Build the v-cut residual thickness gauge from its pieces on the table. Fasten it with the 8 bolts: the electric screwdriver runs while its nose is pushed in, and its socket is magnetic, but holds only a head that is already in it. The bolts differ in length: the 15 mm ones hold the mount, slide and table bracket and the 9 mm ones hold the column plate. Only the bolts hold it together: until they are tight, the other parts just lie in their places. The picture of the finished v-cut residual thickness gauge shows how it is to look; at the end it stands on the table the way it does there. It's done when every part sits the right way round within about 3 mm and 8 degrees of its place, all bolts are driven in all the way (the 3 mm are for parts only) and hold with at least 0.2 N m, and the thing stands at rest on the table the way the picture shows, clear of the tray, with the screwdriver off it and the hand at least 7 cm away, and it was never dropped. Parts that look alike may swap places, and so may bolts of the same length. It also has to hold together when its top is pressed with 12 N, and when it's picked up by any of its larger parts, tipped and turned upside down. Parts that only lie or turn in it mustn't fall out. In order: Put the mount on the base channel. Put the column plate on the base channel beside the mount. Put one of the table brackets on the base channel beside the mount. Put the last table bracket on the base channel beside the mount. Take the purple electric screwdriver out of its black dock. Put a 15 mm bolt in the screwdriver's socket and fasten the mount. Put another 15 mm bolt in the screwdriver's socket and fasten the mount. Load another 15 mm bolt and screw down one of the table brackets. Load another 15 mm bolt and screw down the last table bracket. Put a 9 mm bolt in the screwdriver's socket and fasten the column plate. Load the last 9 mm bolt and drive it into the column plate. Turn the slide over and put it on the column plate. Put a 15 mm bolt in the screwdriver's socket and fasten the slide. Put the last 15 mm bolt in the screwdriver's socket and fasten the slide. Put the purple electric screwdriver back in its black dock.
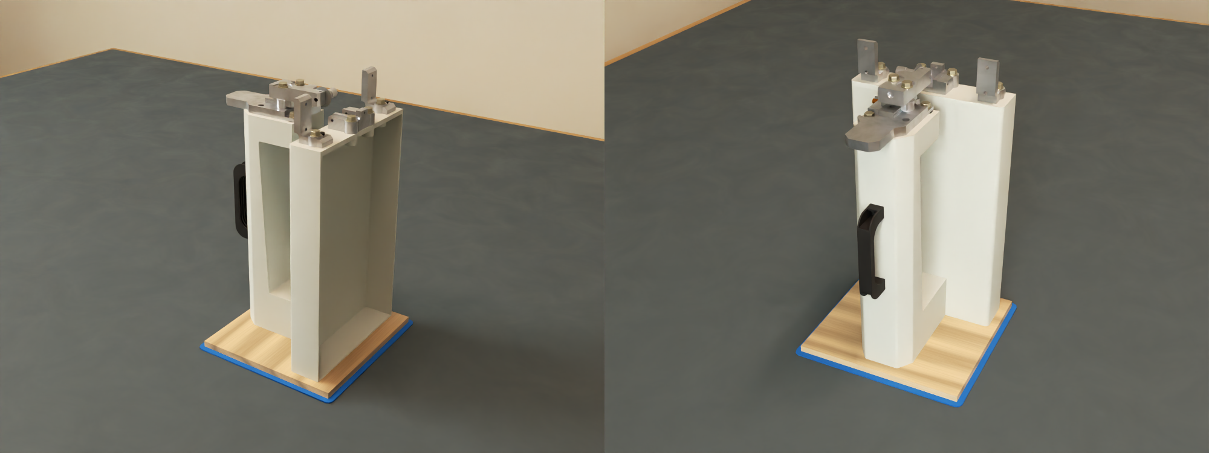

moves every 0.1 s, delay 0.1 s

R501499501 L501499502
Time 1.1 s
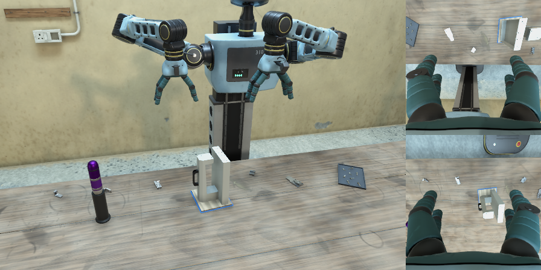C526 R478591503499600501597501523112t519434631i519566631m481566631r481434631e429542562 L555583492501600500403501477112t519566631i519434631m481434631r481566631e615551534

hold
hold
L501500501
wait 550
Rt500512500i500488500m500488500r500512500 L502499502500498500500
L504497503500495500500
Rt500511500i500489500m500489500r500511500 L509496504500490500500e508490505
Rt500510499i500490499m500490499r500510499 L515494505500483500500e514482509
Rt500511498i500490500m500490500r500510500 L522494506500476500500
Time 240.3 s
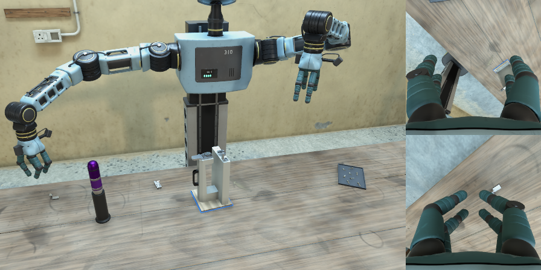C526 R356649477497600500593503464018t519483631i519517631m481517631r481483631e392573541 L586583499500600501455501411112t519566631i519434631m481434631r481566631e628549558

hold
hold
hold
hold
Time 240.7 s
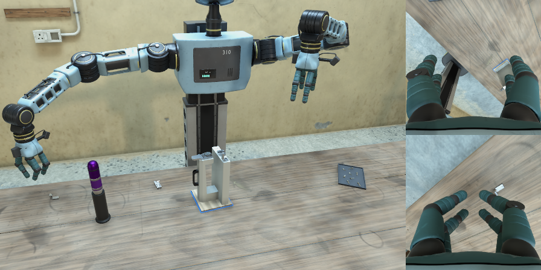C526 R355650477498600501593503464018t519483631i519517631m481517631r481483631e392573542 L584583498500600501455501411112t519566631i519434631m481434631r481566631e628549559

hold
hold
hold
hold
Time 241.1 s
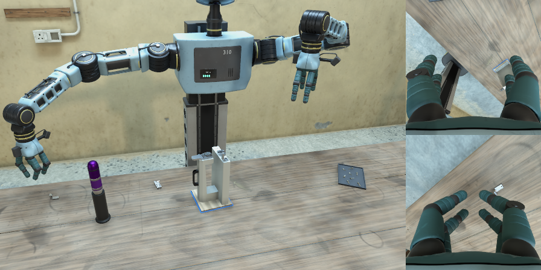C526 R355650476498600501593503464018t519483631i519517631m481517631r481483631e392573541 L585583498500600501455501411112t519566631i519434631m481434631r481566631e628549558

hold
hold
hold
hold
hold
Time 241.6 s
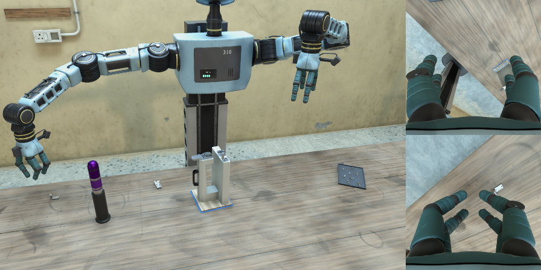C526 R355650476497600501593503464018t519483631i519517631m481517631r481483631e392573541 L585583498500600501455501411112t519566631i519434631m481434631r481566631e628549559

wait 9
R502499501500498500500
R504500500500495500500
R508502499500489500500
R513505498500483500500
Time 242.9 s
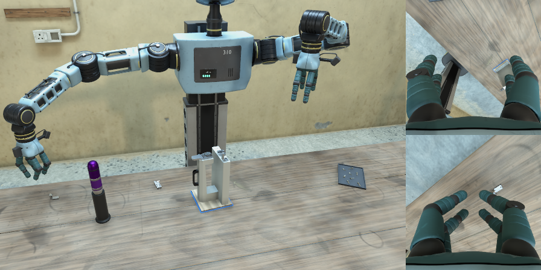C526 R356651476497600501595503469018t519483631i519517631m481517631r481483631e392573542 L585583498500600501455501411112t519566631i519434631m481434631r481566631e628549559

R517510498500475500500
R520515498500469500500
R520518498500466500500
R518519498499468500500
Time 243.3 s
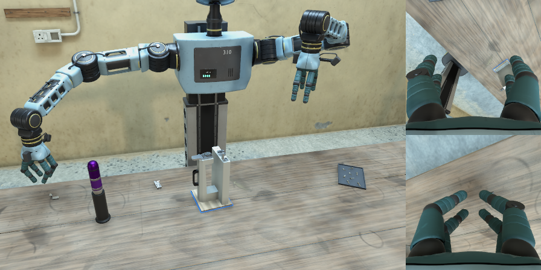C526 R362655475497600500600503502018t519483631i519517631m481517631r481483631e392573542 L585583498500600501455501411112t519566631i519434631m481434631r481566631e628549558

R513516499499474501500
R509512500499481500500
R505507501500489500500
R503503501500495500500
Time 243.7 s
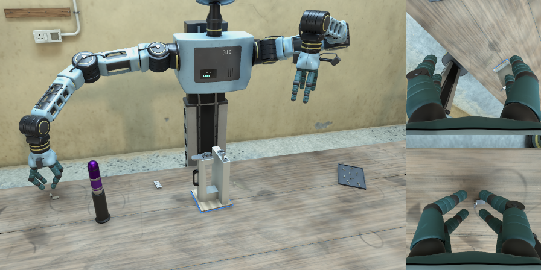C526 R366660474497600498596504526018t519483631i519517631m481517631r481483631e392574542 L585583498500600501455501411112t519566631i519434631m481434631r481566631e628549558

hold
hold
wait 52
R501502501
R501506501500501499500
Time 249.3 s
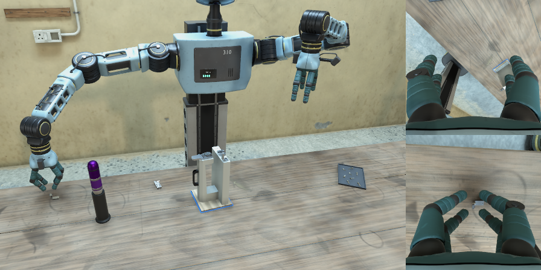C526 R366661474497600499596504528018t519483631i519517631m481517631r481483631e392574542 L585583498500600501455501411112t519566631i519434631m481434631r481566631e628549558

R500511502
R500514502500501499500
R500514502
R501512501
